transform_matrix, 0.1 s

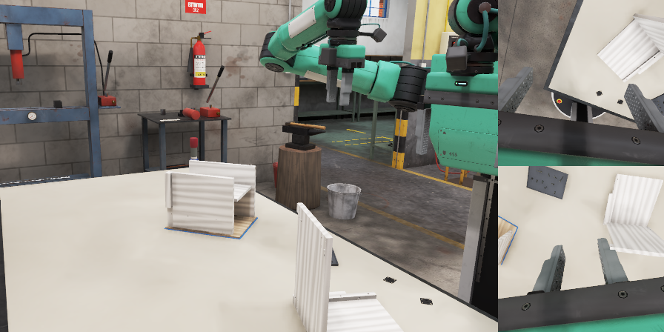R 475 -216 465, -4 -5 -100, 29 96 -5, 40. L 635 135 418, 0 0 -100, 0 -100 0, 110. Base. Camera 1346 415 559, -67 -71 -24, -73 68 2
right matrix: -0.956 0.290 -0.036 0.475 0.291 0.956 -0.046 -0.216 0.021 -0.055 -0.998 0.465; gripper: 0.040
left matrix: 1.000 0.002 0.000 0.635 0.002 -1.000 0.004 0.135 0.000 -0.004 -1.000 0.418; gripper: 0.110
base: 0.000 0.000 0.000

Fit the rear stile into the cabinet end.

right matrix: -0.834 0.550 -0.055 0.508 0.552 0.829 -0.084 -0.195 -0.001 -0.101 -0.995 0.440
left matrix: 1.000 0.003 0.000 0.635 0.003 -1.000 0.003 0.135 0.000 -0.003 -1.000 0.417
